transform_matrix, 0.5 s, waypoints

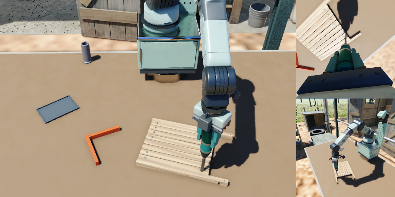R 582 89 185, 0 0 -100, 65 76 0, 37. Camera 1209 -91 915, -74 0 -67, 1 100 0
matrix: -0.757 0.653 0.001 0.582 0.653 0.757 -0.001 0.089 -0.002 0.000 -1.000 0.185; gripper: 0.037

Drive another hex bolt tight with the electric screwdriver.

matrix: -0.755 0.655 0.036 0.573 0.639 0.747 -0.183 0.119 -0.146 -0.115 -0.983 0.185; gripper: 0.000
